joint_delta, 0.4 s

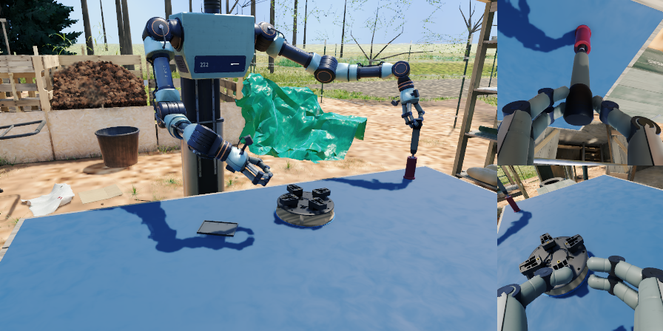R joints 23 3 69 59 -67 23, 640 -79 924, 42 76 -50, 84 -53 -11, 16, tips 0 -17 129, 12 16 131, -12 16 131. L joints 37 53 46 57 -72 -125, 575 684 1001, 47 0 -88, -2 100 -1, 26, tips 0 22 145, 12 -21 146, -12 -21 146. Torso joints 796. Base. Camera 1463 -621 1289, -83 47 -32, 49 87 0

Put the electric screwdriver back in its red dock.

R499500501500500500501t500500500i500500500m500500500 L499494489497510498485t500479492i500517494m500517494 B500500500
